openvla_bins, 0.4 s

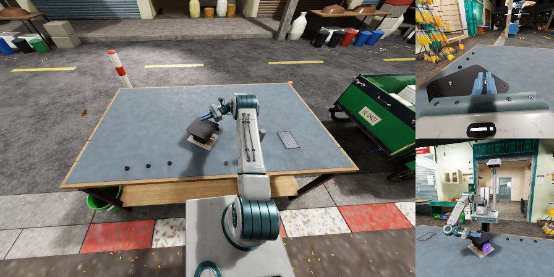R -39 -127 885, -92 39 -6, -36 -77 53, 6. Base. Camera 756, 0 -62 -78

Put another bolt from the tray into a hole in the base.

127 131 131 128 128 128 0 128 128 128
